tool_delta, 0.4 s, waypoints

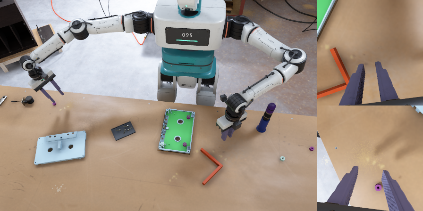R -629 1122 933, 22 97 -4, -67 12 -73, 51. L 261 1102 638, 0 100 0, 87 0 50, 24. Base. Camera 1210, -4 80 60, 100 5 0

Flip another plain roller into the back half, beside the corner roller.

R450527519486480495506 L500500500 B500500500
